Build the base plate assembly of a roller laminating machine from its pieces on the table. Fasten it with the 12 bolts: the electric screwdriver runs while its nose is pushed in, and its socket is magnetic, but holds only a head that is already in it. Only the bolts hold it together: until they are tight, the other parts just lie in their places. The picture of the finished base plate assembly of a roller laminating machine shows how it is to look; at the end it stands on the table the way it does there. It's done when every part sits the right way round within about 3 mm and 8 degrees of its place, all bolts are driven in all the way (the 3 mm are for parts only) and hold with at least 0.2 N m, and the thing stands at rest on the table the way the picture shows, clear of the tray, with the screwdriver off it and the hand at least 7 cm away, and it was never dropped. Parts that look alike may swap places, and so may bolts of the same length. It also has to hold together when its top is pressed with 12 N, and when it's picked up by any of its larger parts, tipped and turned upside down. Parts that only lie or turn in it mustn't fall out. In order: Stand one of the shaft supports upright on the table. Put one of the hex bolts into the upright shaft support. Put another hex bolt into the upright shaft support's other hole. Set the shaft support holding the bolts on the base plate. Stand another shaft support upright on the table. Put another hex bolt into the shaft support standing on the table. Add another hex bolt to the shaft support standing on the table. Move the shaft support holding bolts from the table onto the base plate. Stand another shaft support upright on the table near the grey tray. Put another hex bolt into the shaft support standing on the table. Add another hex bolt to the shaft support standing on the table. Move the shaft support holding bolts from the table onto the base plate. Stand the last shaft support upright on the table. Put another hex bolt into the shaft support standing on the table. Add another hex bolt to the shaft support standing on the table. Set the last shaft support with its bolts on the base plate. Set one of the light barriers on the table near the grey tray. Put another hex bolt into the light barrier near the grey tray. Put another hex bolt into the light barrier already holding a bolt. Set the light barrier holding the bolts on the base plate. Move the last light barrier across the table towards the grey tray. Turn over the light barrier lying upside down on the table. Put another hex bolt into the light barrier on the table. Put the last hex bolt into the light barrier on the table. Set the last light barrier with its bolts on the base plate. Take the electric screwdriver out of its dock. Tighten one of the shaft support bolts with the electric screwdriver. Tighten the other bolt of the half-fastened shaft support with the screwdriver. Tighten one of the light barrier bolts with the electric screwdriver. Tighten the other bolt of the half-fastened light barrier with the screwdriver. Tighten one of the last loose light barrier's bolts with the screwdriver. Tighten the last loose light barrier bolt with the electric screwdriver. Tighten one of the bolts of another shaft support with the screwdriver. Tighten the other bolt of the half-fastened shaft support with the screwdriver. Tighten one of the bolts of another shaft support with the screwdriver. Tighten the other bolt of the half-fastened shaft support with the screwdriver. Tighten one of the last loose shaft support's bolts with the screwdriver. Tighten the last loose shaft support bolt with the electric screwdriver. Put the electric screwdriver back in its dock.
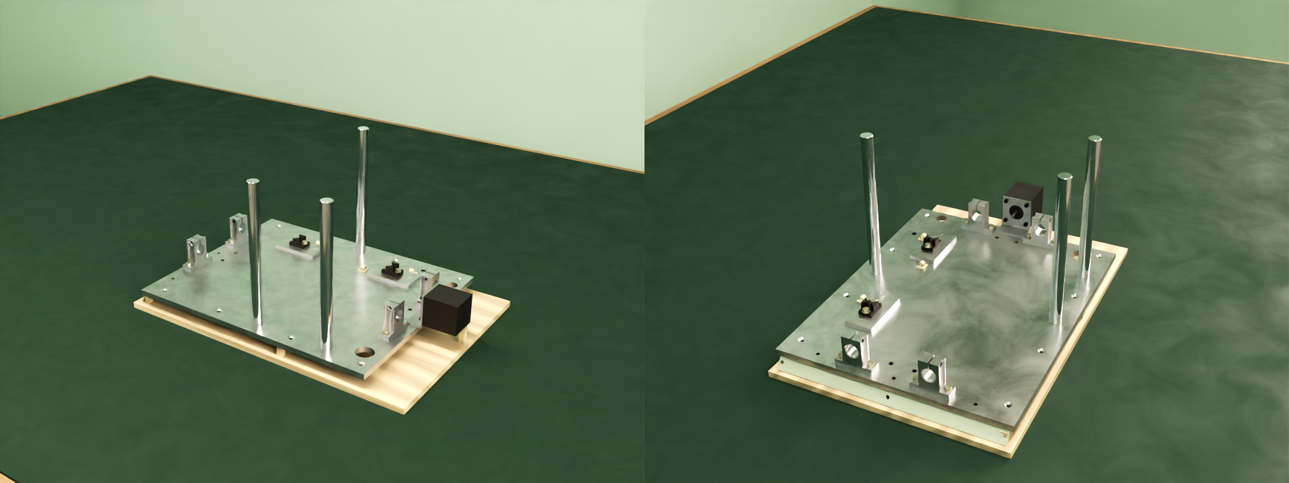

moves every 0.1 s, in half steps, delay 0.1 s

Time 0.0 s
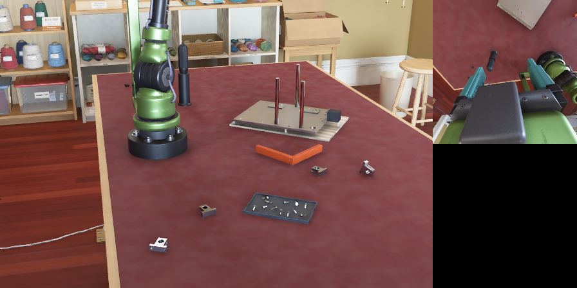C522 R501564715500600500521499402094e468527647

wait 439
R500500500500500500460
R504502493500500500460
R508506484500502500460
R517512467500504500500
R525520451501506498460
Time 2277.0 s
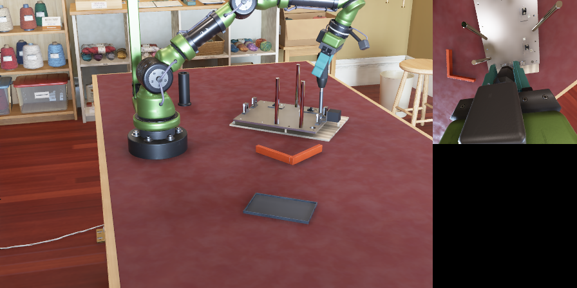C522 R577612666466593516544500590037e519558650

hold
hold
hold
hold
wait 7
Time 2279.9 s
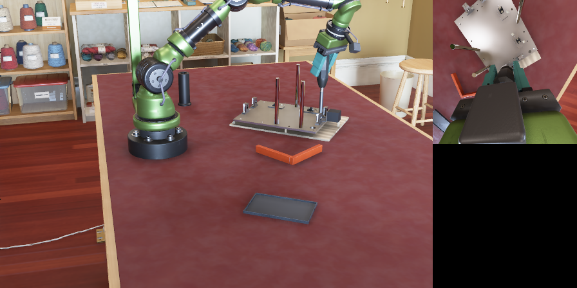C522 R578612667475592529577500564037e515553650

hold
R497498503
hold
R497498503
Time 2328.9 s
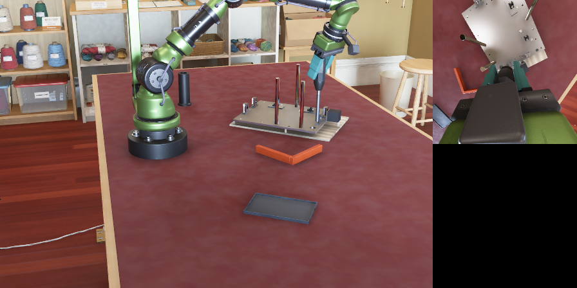C522 R575613661474593527572500569037e513550649

hold
hold
hold
hold
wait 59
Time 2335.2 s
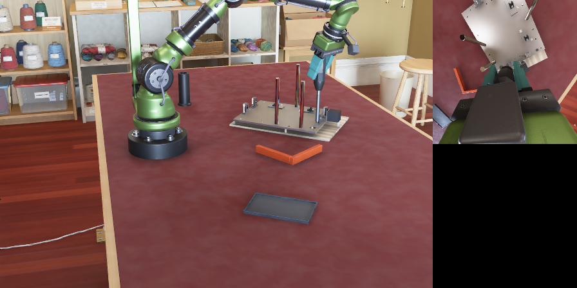C522 R575613661474593527572500569037e513550649

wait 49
R500500500
R500504500
R500506500
R500508500
hold
R500508500
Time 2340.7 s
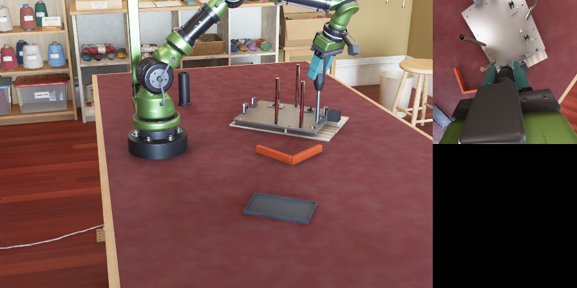C522 R575613661474593527572500569037e513550649

hold
hold
hold
R500508500
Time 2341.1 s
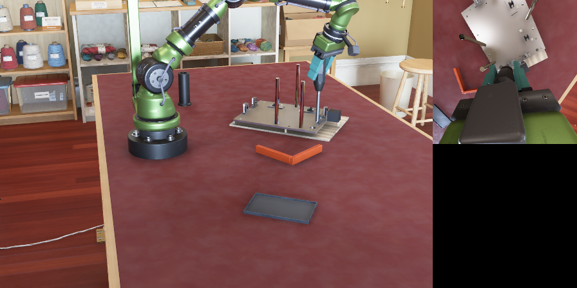C522 R575613661473593527572500569037e513550649

hold
hold
hold
R499508502
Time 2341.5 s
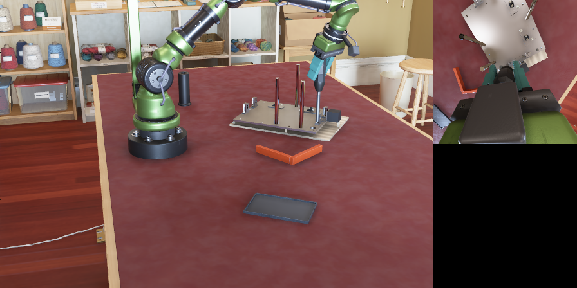C522 R575613661473592527572500569037e513550649

hold
hold
hold
hold
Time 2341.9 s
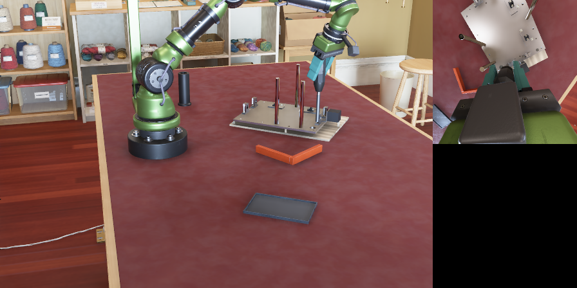C522 R575614661474593527572500569037e513550649

R500508500
hold
hold
R499508502
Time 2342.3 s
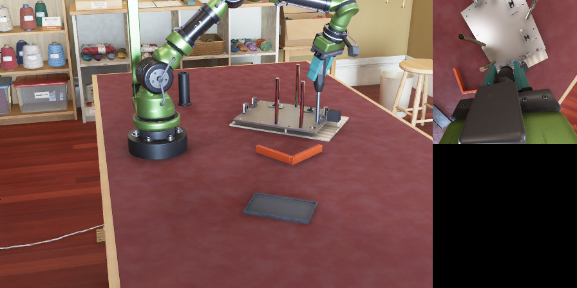C522 R575614661473593527572500569037e513550649

hold
R500508500
hold
R500510500
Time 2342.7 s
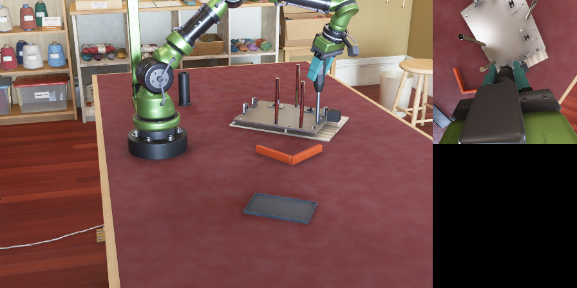C522 R575614661473593527572500569037e513550649

hold
hold
hold
hold
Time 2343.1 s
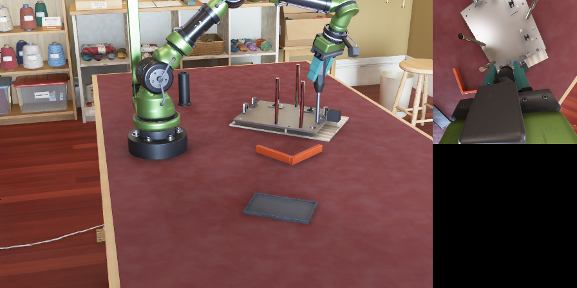C522 R575614661473593527572500569037e513550649

hold
hold
hold
hold
